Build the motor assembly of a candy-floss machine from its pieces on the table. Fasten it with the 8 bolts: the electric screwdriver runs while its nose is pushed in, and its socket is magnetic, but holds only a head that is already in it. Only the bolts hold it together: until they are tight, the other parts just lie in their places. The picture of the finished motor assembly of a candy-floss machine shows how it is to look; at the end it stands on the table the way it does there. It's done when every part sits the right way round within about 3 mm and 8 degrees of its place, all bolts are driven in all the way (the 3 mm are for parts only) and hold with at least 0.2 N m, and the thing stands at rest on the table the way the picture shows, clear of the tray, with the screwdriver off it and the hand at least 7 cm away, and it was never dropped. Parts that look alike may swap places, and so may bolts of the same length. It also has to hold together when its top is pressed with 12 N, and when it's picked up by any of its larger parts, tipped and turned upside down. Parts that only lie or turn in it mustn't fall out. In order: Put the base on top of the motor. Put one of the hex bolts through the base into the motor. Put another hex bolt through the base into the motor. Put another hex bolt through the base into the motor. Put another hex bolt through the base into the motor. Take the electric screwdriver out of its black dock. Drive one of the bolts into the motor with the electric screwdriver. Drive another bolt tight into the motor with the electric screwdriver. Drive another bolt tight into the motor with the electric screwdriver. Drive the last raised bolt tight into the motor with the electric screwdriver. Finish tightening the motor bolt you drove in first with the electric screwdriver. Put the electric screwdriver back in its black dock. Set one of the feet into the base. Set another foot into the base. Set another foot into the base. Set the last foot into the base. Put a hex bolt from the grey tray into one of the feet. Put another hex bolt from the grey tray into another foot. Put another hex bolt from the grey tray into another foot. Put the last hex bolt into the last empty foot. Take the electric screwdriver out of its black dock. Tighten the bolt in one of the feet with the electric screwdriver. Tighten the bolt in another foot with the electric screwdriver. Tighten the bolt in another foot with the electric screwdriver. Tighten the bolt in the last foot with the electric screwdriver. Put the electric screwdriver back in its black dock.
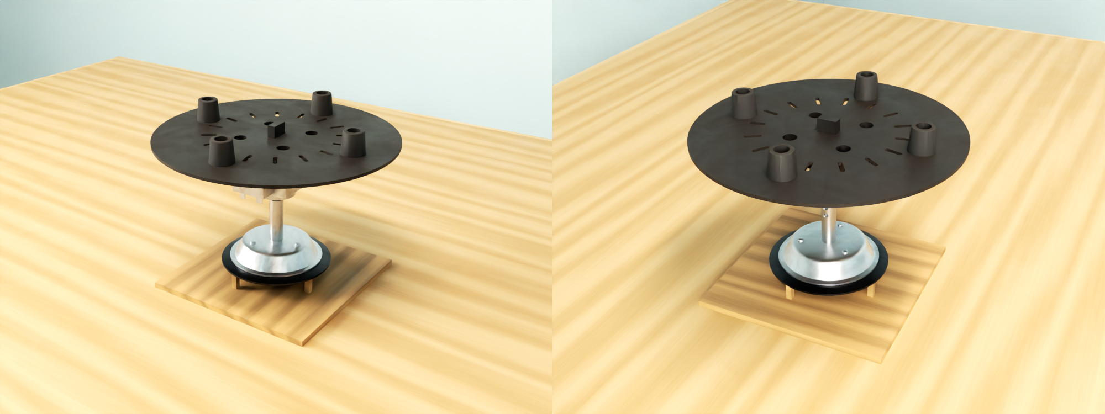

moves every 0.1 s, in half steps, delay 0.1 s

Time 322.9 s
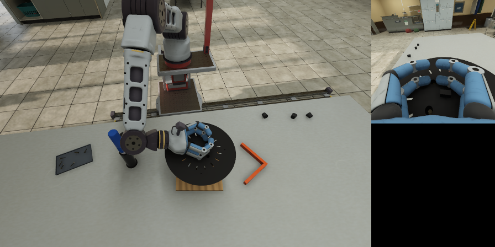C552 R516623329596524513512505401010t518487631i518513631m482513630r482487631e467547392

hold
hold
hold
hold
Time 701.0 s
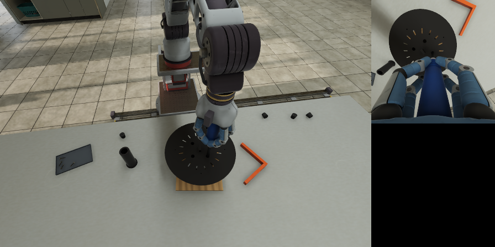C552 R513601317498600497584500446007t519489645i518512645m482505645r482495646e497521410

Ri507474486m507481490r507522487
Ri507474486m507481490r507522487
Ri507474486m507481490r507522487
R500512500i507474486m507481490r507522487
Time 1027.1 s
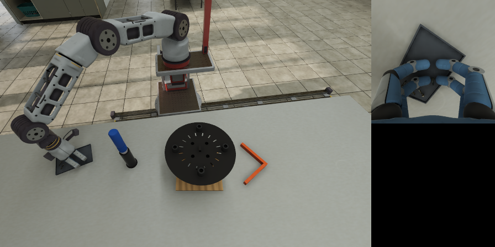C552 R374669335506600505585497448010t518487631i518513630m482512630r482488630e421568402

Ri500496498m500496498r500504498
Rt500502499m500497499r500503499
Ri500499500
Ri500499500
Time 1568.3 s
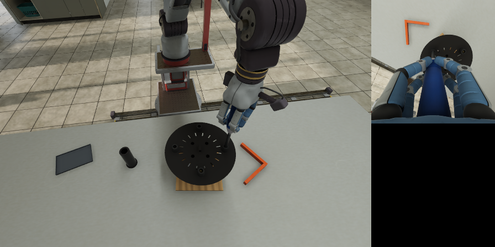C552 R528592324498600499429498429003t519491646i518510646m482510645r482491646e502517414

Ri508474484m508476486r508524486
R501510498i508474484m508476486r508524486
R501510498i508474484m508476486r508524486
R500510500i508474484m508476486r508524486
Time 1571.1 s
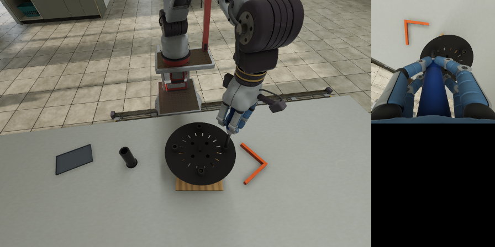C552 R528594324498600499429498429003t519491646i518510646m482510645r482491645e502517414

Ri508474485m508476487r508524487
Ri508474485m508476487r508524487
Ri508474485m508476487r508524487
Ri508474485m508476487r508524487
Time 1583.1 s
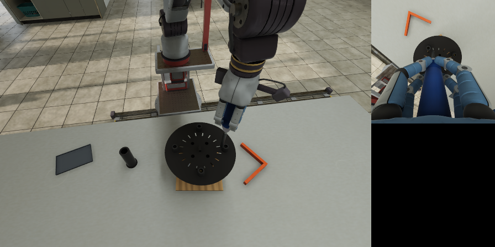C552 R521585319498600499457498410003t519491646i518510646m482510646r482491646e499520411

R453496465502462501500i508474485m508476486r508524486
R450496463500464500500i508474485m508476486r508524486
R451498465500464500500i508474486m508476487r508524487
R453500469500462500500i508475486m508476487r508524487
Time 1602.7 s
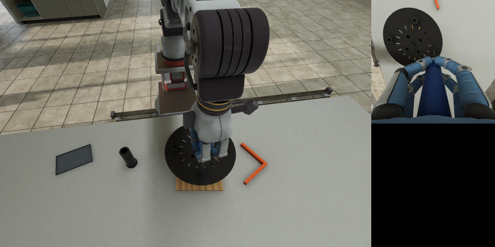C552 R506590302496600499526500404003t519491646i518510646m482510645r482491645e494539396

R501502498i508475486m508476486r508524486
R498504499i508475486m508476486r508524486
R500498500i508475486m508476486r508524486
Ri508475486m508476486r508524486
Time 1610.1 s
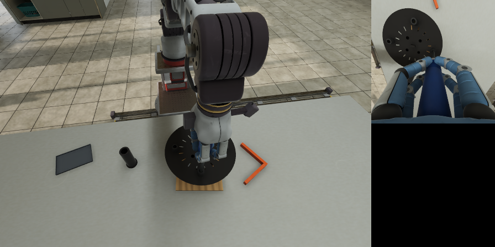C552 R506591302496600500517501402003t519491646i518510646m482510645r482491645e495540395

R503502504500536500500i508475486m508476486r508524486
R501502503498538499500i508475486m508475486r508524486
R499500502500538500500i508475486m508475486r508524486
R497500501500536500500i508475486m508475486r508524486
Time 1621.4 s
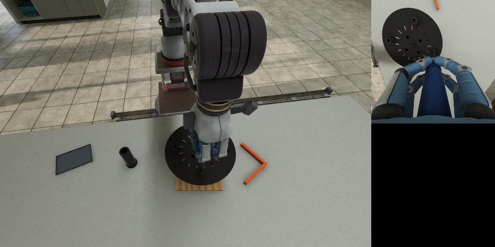C552 R506591303497600498526499404003t519491646i518510646m482510645r482491645e494537397

Ri509475486m508475486r509524486
Ri509475486m508475486r509524486
Ri509475486m508475486r509524486
Ri509475486m508475486r509524486
Ri509475486m508475486r509524486
Ri509475486m508475486r509524486
Ri509475486m508475486r509524486
Ri509475486m508475486r509524486
Ri509475486m508475486r509524486
Ri509475486m508475486r509524486
Ri509475486m508475486r509524486
Ri509475486m508475486r509524486
Ri509475486m508475486r509524486
Ri509475486m508475486r509524486
Ri509475486m508475486r509524486
Ri509475486m508475486r509524486
Ri509475486m508475486r509524486
Ri509475486m508475486r509524486
Ri509475486m508475486r509524486
Ri509475486m508475486r509524486
Ri509475486m508475486r509524486
Ri509475486m508475486r509524486
Ri509475486m508475486r509524486
Ri509475486m508475486r509524486
Ri509475486m508475486r509524486
Ri509475486m508475486r509524486
Ri509475486m508475486r509524486
Ri509475486m508475486r509524486
Ri509475486m508475486r509524486
Ri509475486m508475486r509524486
Ri509475486m508475486r509524486
Ri509475486m508475486r509524486
Ri509475486m508475486r509524486
Ri509475486m508475486r509524486
Ri509475486m508475486r509524486
Ri509475486m508475486r509524486
Ri509475486m508475486r509524486
Ri509475486m508475486r509524486
Ri509475486m508475486r509524486
Ri509475486m508475486r509524486
Ri509475486m508475486r509524486
Ri509475486m508475486r509524486
Ri509475486m508475486r509524486
Ri509475486m508475486r509524486
Ri509475486m508475486r509524486
Ri509475486m508475486r509524486
Ri509475486m508475486r509524486
Ri509475486m508475486r509524486
Ri509475486m508475486r509524486
Ri509475486m508475486r509524486
Ri509475486m508475486r509524486
Ri509475486m508475486r509524486
Ri509475486m508475486r509524487
Ri509475486m508475486r509524487
Ri509475486m508475486r509524486
Ri509475486m508475486r509524486
R500504500i509475486m508475486r509524486
R500508500i509475486m508475486r509524487
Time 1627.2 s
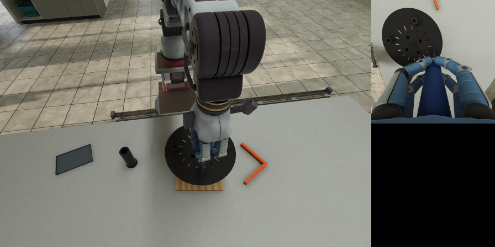C552 R507591303497600498526499404003t519491646i518510646m482510645r482491645e494537397

R500514500i509475487m508475486r509524487
Ri509475487m508475486r509524487
Ri509475486m508475486r509524486
R500510500i509475486m508475486r509524486
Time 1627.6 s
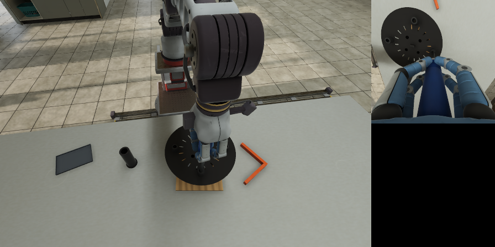C552 R506592303497600498526499404003t519491646i518510646m482510645r482491645e494536397

R501512498i509475487m508475486r509524487
Ri509475487m508475486r509524487
R500510500i509475486m508475486r509524486
Ri509475486m508475486r509524486
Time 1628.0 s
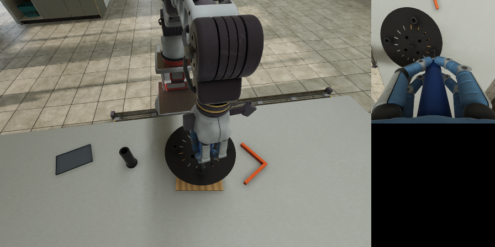C552 R506592303497600498526499404003t519491646i518510646m482510645r482491645e494536397

R500510500i509475486m508475486r509524486
R500512500i509475487m508475486r509524487
Ri509475487m508475486r509524487
Ri509475486m508475486r509524486
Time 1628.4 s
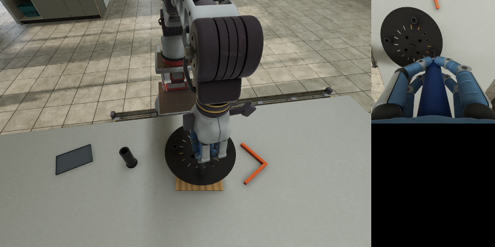C552 R506593303497600498526499404003t519491646i518510646m482510645r482491645e494536397

R500512500i509475486m508475486r509524486
Ri509475486m508475486r509524486
Ri509475487m508475486r509524487
Ri509475487m508475486r509524487
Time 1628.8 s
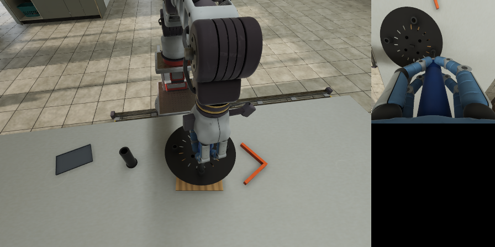C552 R506593303497600498526499404003t519491646i518510646m482510645r482491645e494536397

R501512498i509475486m508475486r509524486
Ri509475486m508475486r509524486
R500512500i509475487m508475486r509524487
R500512500i509475487m508475486r509524487
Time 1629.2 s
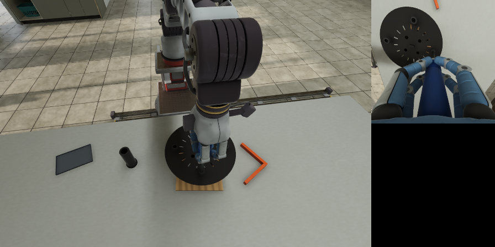C552 R506593303497600498526499404003t519491646i518510646m482510645r482491645e494536397

Ri509475486m508475486r509524486
Ri509475486m508475486r509524486
R500512500i509475486m508475486r509524486
Ri509475487m508475486r509524487
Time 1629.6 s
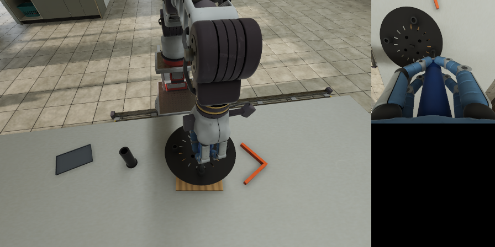C552 R506593303497600498526499404003t519491646i518510646m482510645r482491645e494536397

Ri509475487m508475486r509524487
R501514498i509475486m508475486r509524486
Ri509475486m508475486r509524486
R500512500i509475487m508475486r509524487
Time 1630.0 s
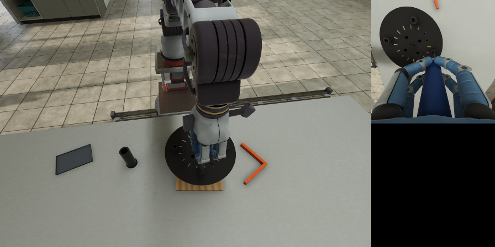C552 R506593302497600498526499404003t519491646i518510646m482510645r482491645e494536397

Ri509475487m508475486r509524487
Ri509475487m508475486r509524487
Ri509475486m508475486r509524486
R500512500i509475486m508475486r509524486
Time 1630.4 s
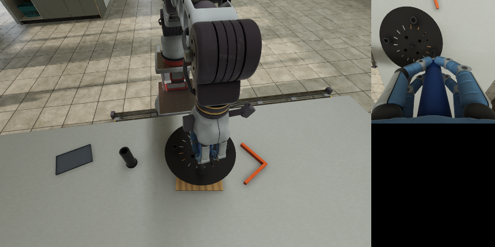C552 R506594303497600498526499404003t519491646i518510646m482510645r482491645e494536397

Ri509475487m508475486r509524487
Ri509475487m508475486r509524487
Ri509475486m508475486r509524486
Ri509475486m508475486r509524486
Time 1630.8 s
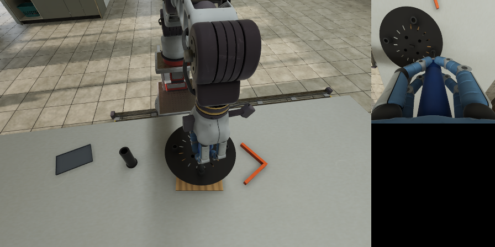C552 R506594303497600498526499404003t519491646i518510646m482510645r482491645e494536397

Ri509475487m508475486r509524487
Ri509475487m508475486r509524487
Ri509475486m508475486r509524486
Ri509475486m508475486r509524486
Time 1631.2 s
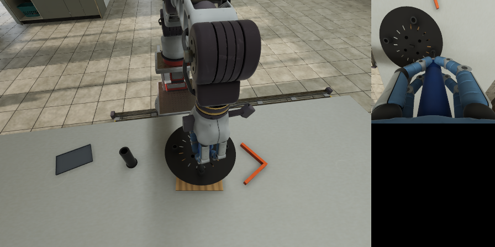C552 R506594303497600498526499404003t519491646i518510646m482510645r482491645e494536397

R501512498i509475486m508475486r509524486
Ri509475487m508475486r509524487
R500512500i509475487m508475486r509524487
R502512501i509475486m508475486r509524486
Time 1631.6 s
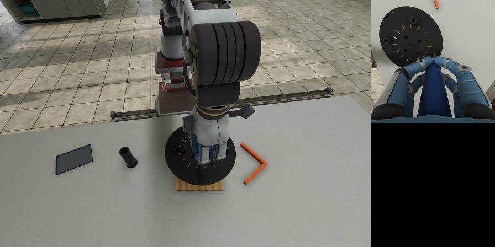C552 R506594302497600498526499404003t519491646i518510646m482510645r482491645e494536397

Ri509475486m508475486r509524486
Ri509475487m508475486r509524487
R500512500i509475487m508475486r509524487
Ri509475486m508475486r509524486
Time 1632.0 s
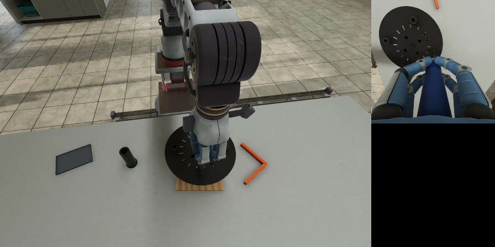C552 R506594303497600498526499404003t519491646i518510646m482510645r482491645e494536397

R500514500i509475486m508475486r509524486
Ri509475486m508475486r509524486
Ri509475487m508475486r509524487
Ri509475487m508475486r509524487
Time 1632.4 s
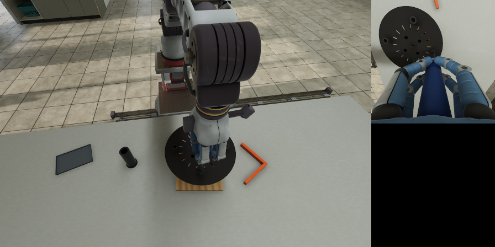C552 R506594303497600498526499404003t519491646i518510646m482510645r482491645e494536397

Ri509475486m508475486r509524487
Ri509476487m508475486r509524487
Ri509475487m508475486r509524487
Ri509475487m508475486r509524487
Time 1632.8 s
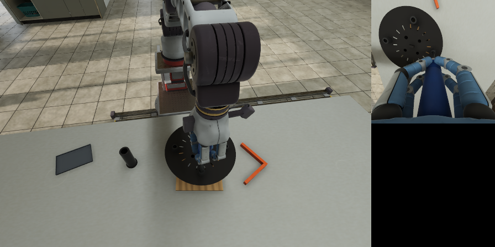C552 R506594303497600498527499404003t519491646i518510646m482510645r482491645e494536397

Ri509475486m508475486r509524487
R501514498i509475486m508475486r509524487
Ri509475486m508475486r509524487
Ri509475487m508475486r509524487
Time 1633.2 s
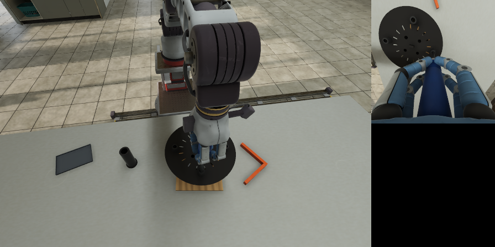C552 R506594302497600498526499404003t519491646i518510646m482510645r482491645e494536397

Ri509475487m508475486r509524487
Ri509475487m508475486r509524487
Ri509475486m508475486r509524486
Ri509475486m508475486r509524487
Ri509475486m508475486r509524487
Ri509475487m508475486r509524487
Ri509475487m508475486r509524487
Ri509475487m508475486r509524487
Ri509475486m508475486r509524487
Ri509475486m508475486r509524487
Ri509475486m508475486r509524487
Ri509475487m508475486r509524487
Ri509475487m508475486r509524487
Ri509475486m508475486r509524487
Ri509475486m508475486r509524487
Ri509475486m508475486r509524487
Ri509475487m508475486r509524487
Ri509475487m508475486r509524487
Ri509475486m508475486r509524487
Ri509475486m508475486r509524487
Ri509475486m508475486r509524487
Ri509475486m508475486r509524486
Ri509475486m508475486r509524486
Ri509475486m508475486r509524487
Ri509475486m508475486r509524487
Ri509475486m508475486r509524487
Ri509475487m508475486r509524487
Ri509475487m508475486r509524487
Ri509475486m508475486r509524487
Ri509475486m508475486r509524487
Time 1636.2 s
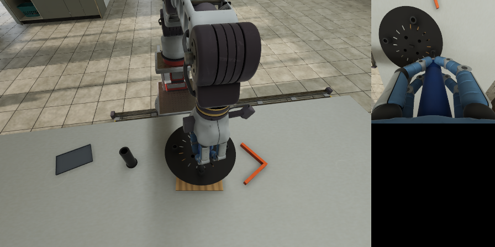C552 R506594302497600498526499404003t519491646i518510646m482510645r482491645e494536397

Ri509475486m508475486r509524487
Ri509475486m508475486r509524487
Ri509475486m508475486r509524487
Ri509475486m508475486r509524487
Ri509475486m508475486r509524487
Ri509475486m508475486r509524487
Ri509475486m508475486r509524487
Ri509475486m508475486r509524487
Ri509475486m508475486r509524487
Ri509475486m508475486r509524487
Ri509475486m508475486r509524487
Ri509475486m508475486r509524487
Ri509475486m508475486r509524487
Ri509475486m508475486r509524486
Ri509475486m508475486r509524486
Ri509475486m508475486r509524487
Ri509475486m508475486r509524487
Ri509475486m508475486r509524487
Ri509475486m508475486r509524487
Ri509475486m508475486r509524487
Ri509475486m508475486r509524487
Ri509475486m508475486r509524487
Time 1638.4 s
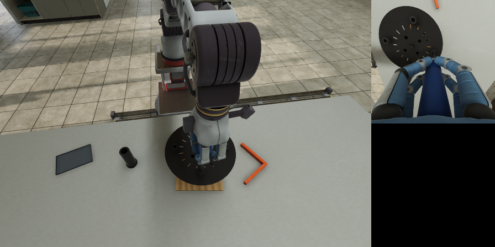C552 R506594302497600498526499404003t519491646i518510646m482510645r482491645e494536397

Ri509475486m508475486r509524487
Ri509475486m508475486r509524487
Ri509475486m508475486r509524487
Ri509475486m508475486r509524487
Ri509475486m508475486r509524487
Ri509475486m508475486r509524487
Ri509475486m508475486r509524487
Ri509475486m508475486r509524487
Ri509475486m508475486r509524487
Ri509475486m508475486r509524487
Ri509475486m508475486r509524487
Ri509475486m508475486r509524487
Ri509475486m508475486r509524487
Ri509475486m508475486r509524487
Ri509475486m508475486r509524487
Ri509475486m508475486r509524487
Ri509475486m508475486r509524487
Ri509475486m508475486r509524486
Ri509475486m508475486r509524487
Ri509475486m508475486r509524487
Ri509475486m508475486r509524487
Ri509475486m508475486r509524487
Ri509475486m508475486r509524487
Ri509475486m508475486r509524487
Ri509475486m508475486r509524487
Ri509475486m508475486r509524487
Ri509475486m508475486r509524487
Ri509475486m508475486r509524486
Ri509475486m508475486r509524486
Ri509475486m508475486r509524487
Ri509475486m508475486r508524487
Ri509475486m508475486r509524487
Ri509475486m508475486r509524487
Ri509475486m508475486r509524487
Ri509475486m508475486r509524487
Ri509475486m508475486r509524487
Ri509475486m508475486r509524487
Ri509475486m508475486r509524487
Ri509475486m508475486r509524487
Ri509475486m508475486r509524487
Ri509475486m508475486r509524487
Ri509475486m508475486r508524487
Ri509475486m508475486r508524486
Ri509475486m508475486r508524486
R500514500i509475486m508475486r508524487
Ri509475486m508475486r508524487
Ri509475486m508475486r508524487
Ri509475486m508475486r508524487
Ri509475486m508475486r508524487
Ri509475486m508475486r508524487
Ri509475486m508475486r508524487
Ri509475486m508475486r508524487
Ri509475486m508475486r508524487
Ri509475486m508475486r508524487
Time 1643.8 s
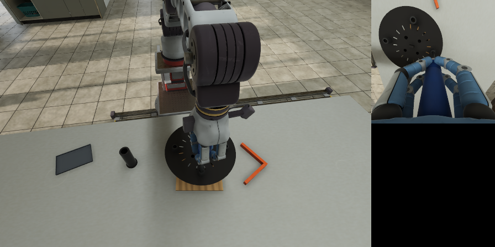C552 R506594302497600498526499404003t519491646i518510646m482510645r482491645e494536397

Ri509475486m508475486r508524487
Ri509475486m508475486r508524487
Ri509475486m508475486r508524487
Ri509475486m508475486r508524487
Ri509475486m508475486r508524487
Ri509475486m508475486r508524487
Ri509475486m508475486r508524487
Ri509475486m508475486r508524487
Ri509475486m508475486r508524487
Ri509475486m508475486r508524486
Ri509475486m508475486r508524486
Ri509475486m508475486r508524487
Ri509475486m508475486r508524487
Ri509475486m508475486r508524487
Ri509475486m508475486r508524487
Ri509475486m508475486r508524487
Ri509475486m508475486r508524487
Ri509475486m508475486r508524487
Ri509475486m508475486r508524487
Ri509475486m508475486r508524487
Ri509475486m508475486r508524487
Ri509475486m508475486r508524487
Ri509475486m508475486r508524486
Ri509475486m508475486r508524486
Ri509475486m508475486r508524487
Ri509475486m508475486r508524487
Ri509475486m508475486r508524487
Ri509475486m508475486r508524487
Ri509475486m508475486r508524487
Ri509475486m508475486r508524487
Ri509475486m508475486r508524487
Ri509475486m508475486r508524487
Ri509475486m508475486r508524487
Ri509475486m508475486r508524487
Ri509475486m508475486r508524487
Ri509475486m508475486r508524487
Ri509475486m508475486r508524486
Ri509475486m508475486r508524486
Ri509475486m508475486r508524487
Ri509475486m508476486r508524487
Ri509475486m508476486r508524487
Ri509475486m508475486r508524487
Ri509475486m508475486r508524487
Ri509475486m508475486r508524487
Ri509475486m508476486r508524487
Ri509475486m508476486r508524487
Ri509475486m508476486r508524486
Ri509475486m508475486r508524486
Ri509475486m508476486r508524487
Ri509475486m508476486r508524487
Ri509475486m508476486r508524486
Ri509475486m508476486r508524486
Ri509475486m508476486r508524487
Ri509475486m508476486r508524487
Ri509475486m508476486r508524486
Ri509475486m508476486r508524486
Ri509475486m508476486r508524486
Ri509475486m508476486r508524487
Ri509475486m508476486r508524487
Ri509475486m508476486r508524486
Ri509475486m508476486r508524486
Ri509475486m508476486r508524486
Ri509475486m508476486r508524486
Ri509475486m508476486r508524486
Ri509475486m508476486r508524486
Ri509475486m508476486r508524486
Ri509475486m508476486r508524486
Ri509475486m508476486r508524486
Ri509475486m508476486r508524486
Ri509475486m508476486r508524486
Ri509475486m508476486r508524486
Ri509475486m508476486r508524486
Ri509475486m508476486r508524486
Ri509475486m508476486r508524486
Ri509475486m508476486r508524486
Ri509475486m508476486r508524486
Ri509475486m508476486r508524486
Ri509475486m508476486r508524486
Ri509475486m508476486r508524486
Ri509475486m508476486r508524486
Ri509475486m508476486r508524486
Ri509475486m508476486r508524486
Ri509475486m508476486r508524486
Ri509475486m508476486r508524486
Ri509475486m508476486r508524486
Ri509475486m508476486r508524486
Ri509475486m508476486r508524486
Ri509475486m508476486r508524486
Ri509475486m508476486r508524486
Ri509475486m508476486r508524486
Ri509475486m508476486r508524486
Ri509475486m508476486r508524486
Ri509475486m508476486r508524486
Ri509475486m508476486r508524486
Ri509475486m508476486r508524486
Ri509475486m508476486r508524486
Ri509475486m508476486r508524486
Ri509475486m508476486r508524486
Ri509475486m508476486r508524486
Ri509475486m508476486r508524486
Ri509475486m508476486r508524486
Ri509475486m508476486r508524486
Ri509475486m508476486r508524486
R500500500i509475486m508476486r508524486
R499482502i509475486m508476486r508524486
R494472503501502498500i509475486m508476486r508524486
R484462507501508498500i509475486m508475486r508524487
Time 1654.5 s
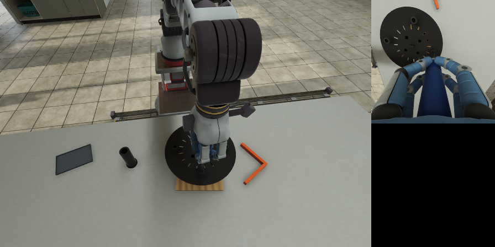C552 R506592303497600498526499404003t519491646i518510646m482510645r482491645e494536397

R459474516500510500500i509475486m508476486r508524487
R433490525500512500500i509475486m508476486r508524487
R415500533501512498500i509475486m508476486r508524487
R410508537503512499500i509475486m508476486r508524487
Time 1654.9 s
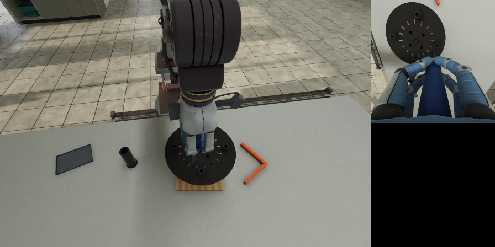C552 R496588307498600499518499402003t519491646i518510646m482510645r482491645e487527403

R405512538502510501500i509475486m508476486r508524487
R402516536500510500500i509475486m508476486r508524487
R402518536500510500500i509475486m508476486r508524487
R403520537500508500500i509475486m508476486r508524487
